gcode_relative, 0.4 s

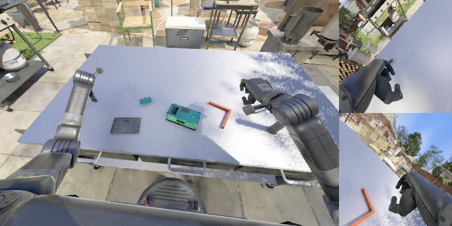R 512 -266 186, 46 0 -89, 87 21 45, 12, tips 17 27 107, 17 66 108, 6 43 74, -10 40 66, -21 39 59. L 527 514 40, -1 1 -100, -27 -96 0, 16, tips 17 -25 107, 18 -69 107, 7 -43 74, -10 -40 66, -22 -39 59. Base. Head 6 51. Camera 98 8 587, 58 6 -81, 10 -99 -1

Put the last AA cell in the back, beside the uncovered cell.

T1 G91 G1 X-0.2 Y2.1 Z0.7 A-0.2 B0.0 C0.0 S12.4
T2 G91 G1 X-0.3 Y1.8 Z-0.7 A-0.2 B0.0 C0.0 S15.5
M100 (base) -2.3 92.6 0.0
